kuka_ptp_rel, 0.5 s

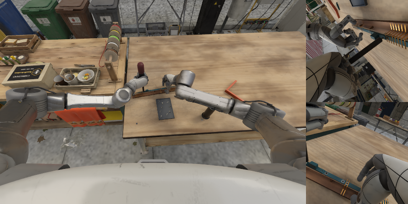R joints 37 37 -62 99 24 -52 66, 637 -75 28, -6 26 -97, 98 21 0, 21, tips 15 25 122, 17 77 124, 7 47 80, -11 43 71. L joints 47 44 -88 96 -52 -46 30, 673 83 138, 98 17 -10, -16 98 11, 0, tips 23 -67 114, 22 -45 68, 6 -43 69, -11 -40 64. Torso joints 760. Base. Head 0 58. Camera 125 0 683, 53 0 -85, 0 -100 0

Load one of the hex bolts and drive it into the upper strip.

R: GRIP(20.5)
L: PTP_REL {A1 -0.05, A2 -0.23, A3 -0.02, A4 -0.05, A5 0.05, A6 -0.14, A7 -0.16}
